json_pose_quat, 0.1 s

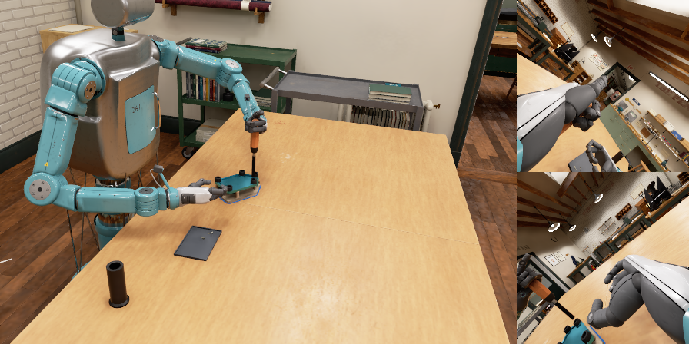R 465 -155 127, 31 95 -7, 95 -30 4, 22, tips 17 21 107, 16 73 108, 6 44 74. L 497 -19 268, -43 -89 12, -90 42 -9, 0, tips 65 -95 80, 23 -36 63, 5 -34 59. Base. Camera 862 -1297 783, -21 87 -45, 97 25 4
{"right": {"position": [0.465, -0.155, 0.127], "rotation": [0.390, -0.581, -0.442, -0.561], "gripper": 0.022, "thumb": [0.017, 0.021, 0.107], "index": [0.016, 0.073, 0.108], "middle": [0.006, 0.044, 0.074]}, "left": {"position": [0.497, -0.019, 0.268], "rotation": [0.616, 0.327, -0.576, 0.427], "gripper": 0.000, "thumb": [0.065, -0.095, 0.080], "index": [0.023, -0.036, 0.063], "middle": [0.005, -0.034, 0.059]}, "base": [0.000, 0.000, 0.000]}

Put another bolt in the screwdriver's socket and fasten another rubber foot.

{"right": {"position": [0.461, -0.164, 0.120], "rotation": [0.392, -0.602, -0.488, -0.496], "middle": [0.006, 0.043, 0.074]}, "left": {"position": [0.491, -0.027, 0.300], "rotation": [0.615, 0.333, -0.570, 0.432], "thumb": [0.064, -0.095, 0.079], "index": [0.022, -0.040, 0.059], "middle": [0.005, -0.039, 0.054]}}
